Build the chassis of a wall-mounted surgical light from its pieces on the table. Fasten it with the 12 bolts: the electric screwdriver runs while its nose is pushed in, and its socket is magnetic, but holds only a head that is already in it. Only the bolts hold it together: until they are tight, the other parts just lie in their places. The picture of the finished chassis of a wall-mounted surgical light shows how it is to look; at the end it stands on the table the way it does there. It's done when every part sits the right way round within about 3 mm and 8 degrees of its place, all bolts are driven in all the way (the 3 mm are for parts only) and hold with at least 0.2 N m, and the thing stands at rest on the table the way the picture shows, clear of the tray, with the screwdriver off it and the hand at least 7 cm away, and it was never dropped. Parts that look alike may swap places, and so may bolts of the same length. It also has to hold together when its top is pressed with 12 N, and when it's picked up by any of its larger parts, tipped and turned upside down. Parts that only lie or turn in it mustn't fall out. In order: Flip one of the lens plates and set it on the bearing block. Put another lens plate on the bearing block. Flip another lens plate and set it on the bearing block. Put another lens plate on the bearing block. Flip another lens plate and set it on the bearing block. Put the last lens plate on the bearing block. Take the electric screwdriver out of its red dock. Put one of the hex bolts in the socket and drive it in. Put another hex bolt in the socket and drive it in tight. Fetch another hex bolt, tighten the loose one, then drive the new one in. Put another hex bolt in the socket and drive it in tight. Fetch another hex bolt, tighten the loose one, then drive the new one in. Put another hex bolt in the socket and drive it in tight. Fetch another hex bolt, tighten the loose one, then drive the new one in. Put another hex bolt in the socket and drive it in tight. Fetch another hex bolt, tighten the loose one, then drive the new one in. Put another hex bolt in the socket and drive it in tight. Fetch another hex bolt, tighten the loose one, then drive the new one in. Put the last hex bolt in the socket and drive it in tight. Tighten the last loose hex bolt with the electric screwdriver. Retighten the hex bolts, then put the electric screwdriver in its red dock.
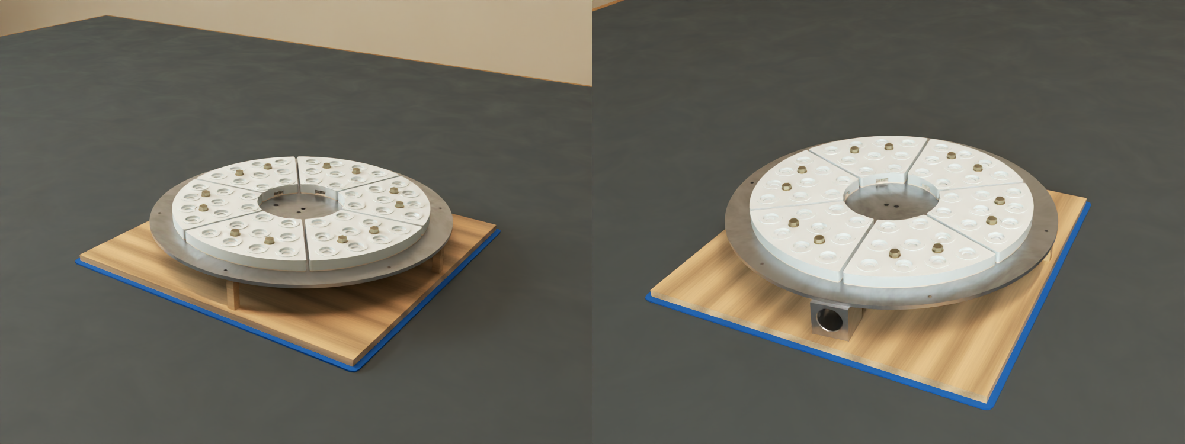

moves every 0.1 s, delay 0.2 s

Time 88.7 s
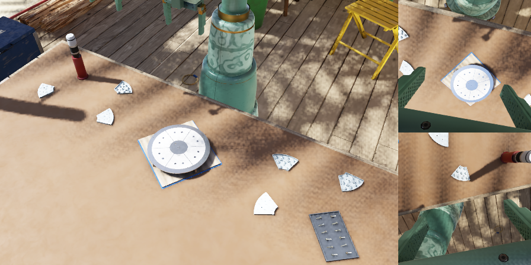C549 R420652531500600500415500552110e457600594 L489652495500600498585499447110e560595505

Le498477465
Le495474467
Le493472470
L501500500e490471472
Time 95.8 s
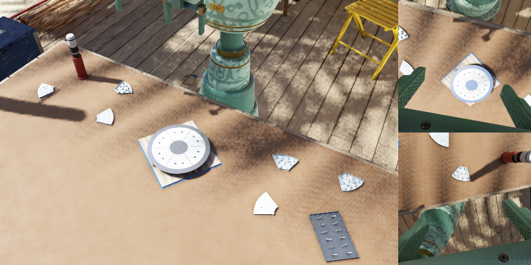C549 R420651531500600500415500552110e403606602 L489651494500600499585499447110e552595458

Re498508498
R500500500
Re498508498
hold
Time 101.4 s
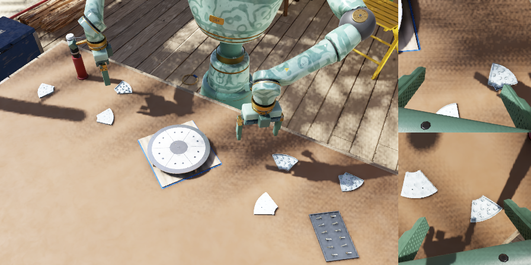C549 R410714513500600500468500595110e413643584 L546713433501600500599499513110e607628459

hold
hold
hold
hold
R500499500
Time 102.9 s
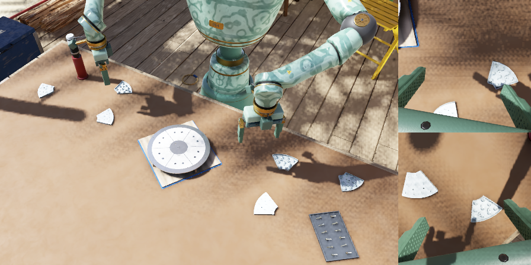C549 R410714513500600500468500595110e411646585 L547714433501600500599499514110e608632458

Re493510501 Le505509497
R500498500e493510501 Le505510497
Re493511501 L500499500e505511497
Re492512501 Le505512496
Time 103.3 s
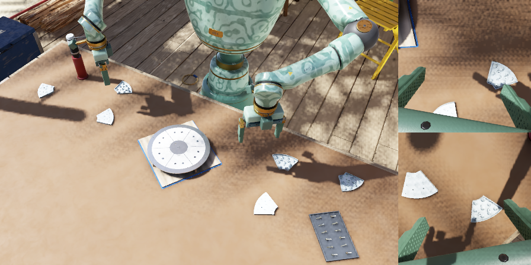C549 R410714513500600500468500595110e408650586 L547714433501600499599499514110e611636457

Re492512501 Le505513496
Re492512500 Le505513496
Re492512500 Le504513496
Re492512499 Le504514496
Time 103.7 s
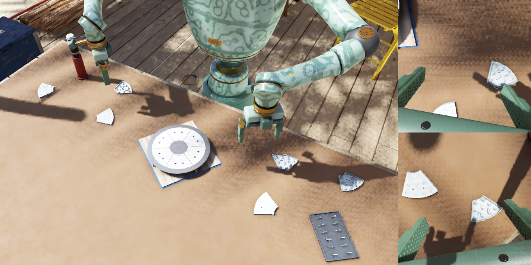C549 R410713513500600500468500595110e405655586 L547714433501600499599499514110e613641456

Re491512499 Le504514496
Re492512499 Le504514496
Re492513499 Le503515495
Re492513498 Le503515495
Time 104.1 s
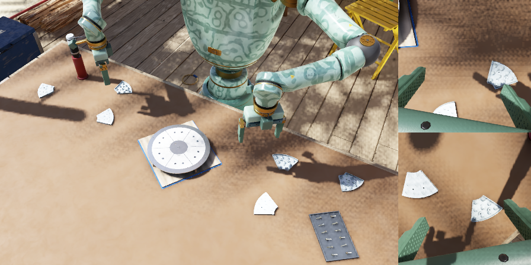C549 R410713513500600500468500595110e402660586 L547714433501600499599499514110e615646454

Re492512498 Le503514495
R500500501e492511498 Le502514495
Re492511498 Le502514495
Re493511497 Le501514496
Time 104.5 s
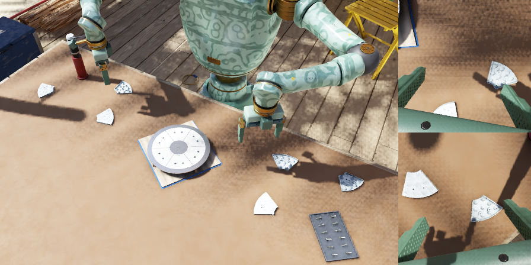C549 R410713513500600500468500595110e399665585 L547714432501600499599500514110e616652452

R500500500e494511497 L500500500e501514496
Re494510497 Le501513496
Re494509497 Le500512496
Re495509497 Le500511496
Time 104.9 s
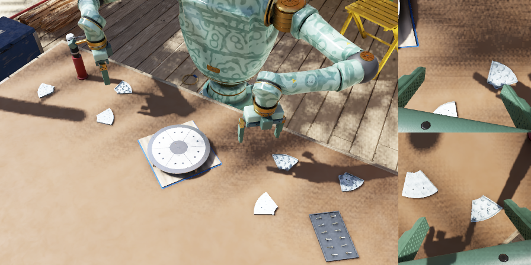C549 R410713513500600500468500595110e396670584 L547714432501600499599499514110e617658451

Le500510496
hold
R501501500e496506498 L500501501e500509497
hold
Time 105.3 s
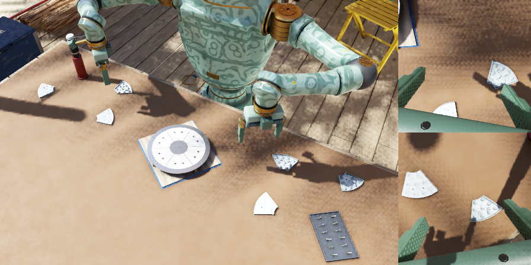C549 R410713513500600500468500595110e393674583 L547714432501600500599499514110e617663449

Re497507498 L500502500e500509497
hold
R500501501
hold
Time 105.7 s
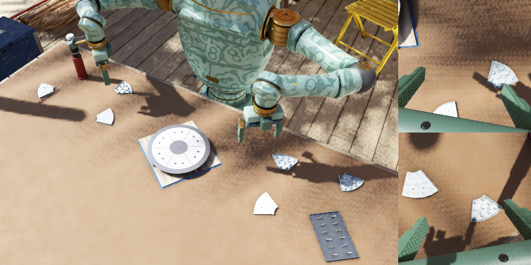C549 R410714513500600500468500595110e392675582 L547714432501600500599499514110e617666448

L501501501
hold
hold
hold
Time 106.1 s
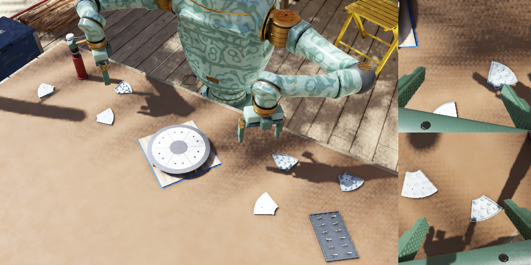C549 R410714513500600500468500595110e392676582 L547714432501600500599499514110e617666448

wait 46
L500499500500500500486
L505501499500499500500
L511502497500497500500
L523505494500493500500
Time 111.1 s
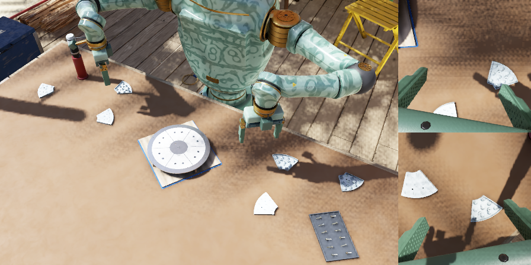C549 R410714513500600500468500595110e392676582 L547714432501600500599499514096e617666448

L532507490500489500500
L542510487500487500500
L547511486500485500500
L549512485499484500500
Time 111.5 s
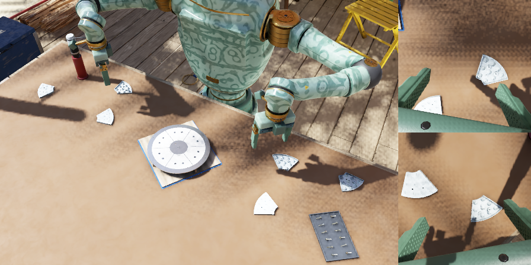C549 R410714513500600500468500595110e392676582 L557717429501600500597499526096e624666453

L549512484499484500500
L550511484500484500500
L551511484500484499500
L550511485500484499500
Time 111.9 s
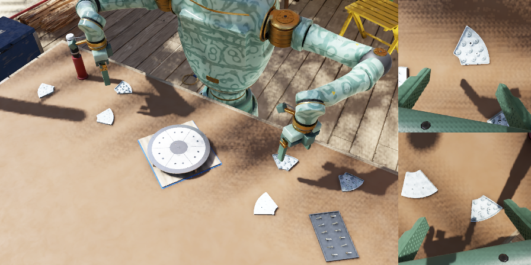C549 R410714513500600500468500595110e392676582 L577722421500600500588500547096e634665464

L550512484499484500500
L550512484499484500500
L550512485500485499500
L545511486500486499500
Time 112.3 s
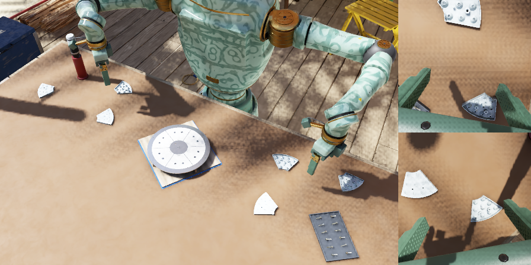C549 R410714513500600500468500595110e392676582 L598727414500600500575500567096e640663472

L539509487499487500500
L528506491499491500500
L518504495500494500500
L508502498
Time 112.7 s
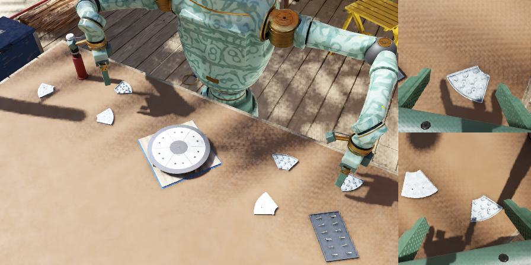C549 R410714513500600500468500595110e392676582 L616732408501600500560500580096e641662474

hold
L500499500499500499500
hold
hold
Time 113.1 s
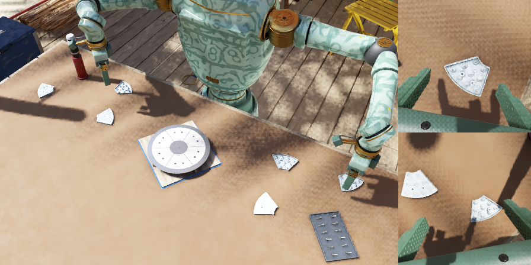C549 R410714513500600500468500595110e392676582 L619733407501600500557499582096e641662474

L500500500
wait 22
L500503501
L500508502
L500515502
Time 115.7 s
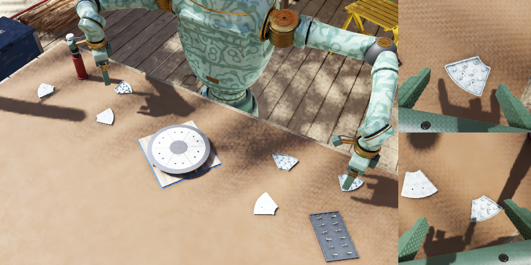C549 R410714513500600500468500595110e392676582 L619733406501600500557499582096e641662474

L500519502
L501519502501501501500
L501516502
L500511501500500500500
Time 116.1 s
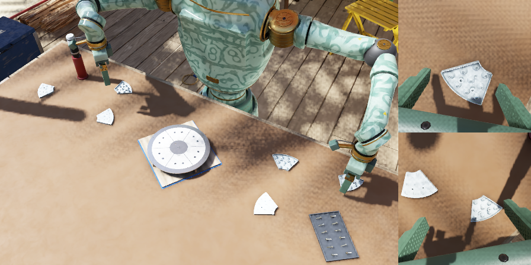C549 R410714513500600500468500595110e392676582 L619739407501600500557499582096e641663473

L500506501
L500502500
hold
hold
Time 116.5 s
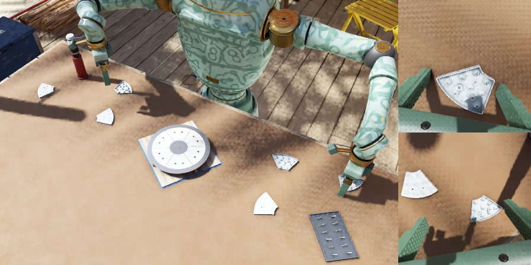C549 R410714513500600500468500595110e392676582 L619744408501600501558499582096e640663472

L500500501500500500476
hold
hold
hold
hold
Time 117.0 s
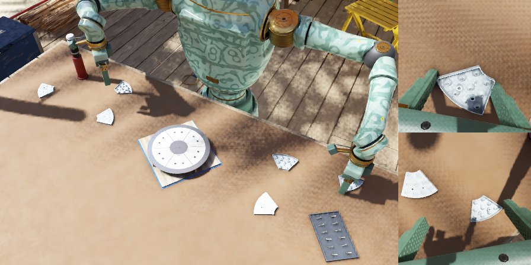C549 R410714513500600500468500595110e392676582 L619744408501600501558499582078e640663472

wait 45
L500497500
L500493500
L500487500
L500479500e504500506
R501499499499499499472 L498472501500500501500
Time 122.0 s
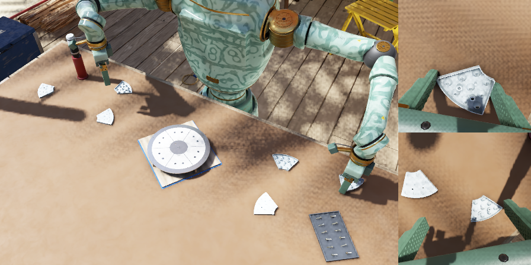C549 R410714513500600500468500595110e392676582 L619742407501600501558499582077e640663472

R503498497498498498500 L491469503501500502500
R506495494497496496500 L481470506503500505500
R510493490495494494500 L469474509505500508500
R514491485492492491500 L459478511507500510500
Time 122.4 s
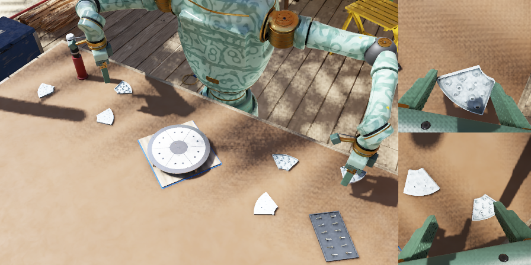C549 R411713512502600498466502594082e392676582 L617731408499600501558500582077e641663475

R516489482490490489500 L451481514508499512500
R518488481490489488500 L447483515508499513500
R519486481490488489500 L445483515508500514500
R519486481490488489500 L445482514508500514500
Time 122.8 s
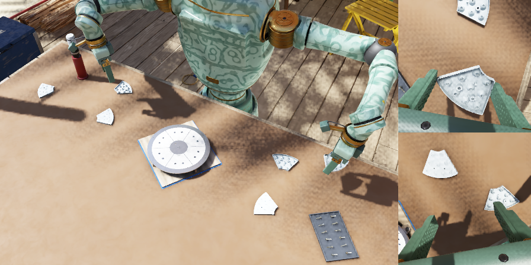C549 R416709506516598488456518588082e392678580 L599721413484598510557500582077e641662473

R518486482489489488500 L445481515509499514500
R518487482489489488500 L445481516509499514500
R518487482488489489500 L446481515508499514500
R519486482487490490500e506517489 L445481515508499514500
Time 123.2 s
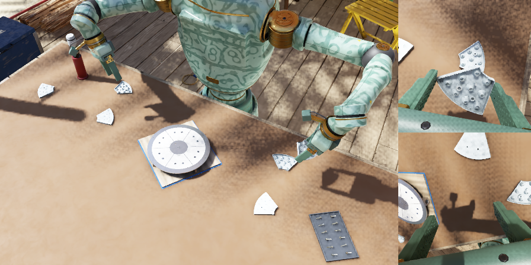C549 R424703498534591478447539575082e393682576 L577714420467592522556501583077e638664469

R518486482486491490500 L446480514508499514500
R517486481486491490500 L445479515508500514500e488501484
R517486481486491491500 L446480515508500515500
R518485481485492491500 L446480514508499515500
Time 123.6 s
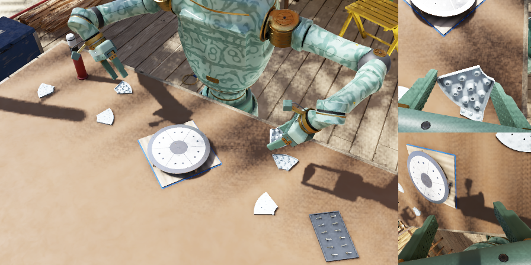C549 R431698490551580467444559558082e395688572 L555705426450581531555502583077e633665463

R518485482485492491500 L447481514509499514500
R517484482485492491500 L446479514508499514500
R517485482484492491500e513522482 L447479514508499514500
R518485483484493491500 L448478514508499514500e479504482
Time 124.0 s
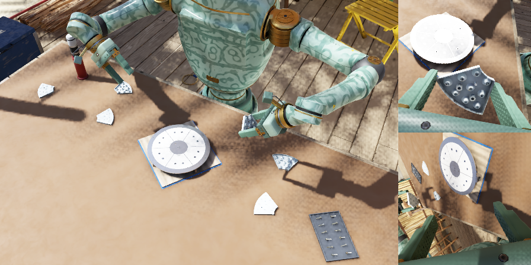C549 R438691482564565459446576536082e398695566 L533697432436566540554502584077e627667456

R518485483484494492500 L448478514508499514500
R517484482483495492500 L448478514508499514500
R516484482483496492500 L448480514508500514500
R516484482483497492500 L448480514508499513500e468522483
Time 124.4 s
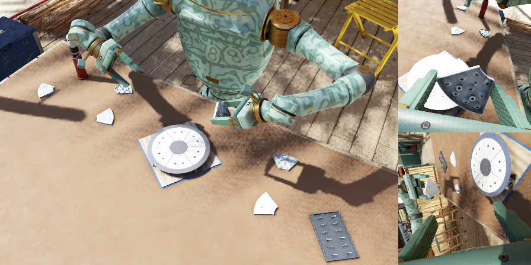C549 R445685474575546453453588511082e403703558 L511688438425547546554502584077e618669449

R516484482482497493500 L447479514509499513500e464531486
R516484482482497493500 L448479514509499514500e459536489
R517483483482497492500 L449478513508499515500e456535492
R516484484483498493500 L451480512508499513500e455535495
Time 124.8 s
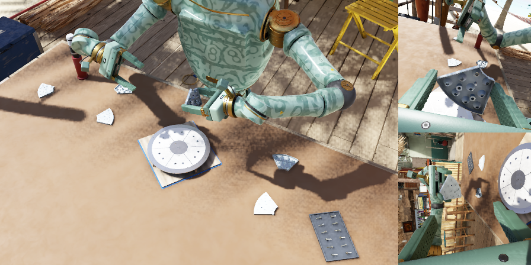C549 R452679466582525449463592486082e412712550 L490679445418527551553501585077e604677442

R514486486485498493500 L456481511508499512500
R511488489488498495500 L464484509506498510500
R508491493491499496500 L475489506504498507500
R505495496495500498500e512504493 L485494504502499504500
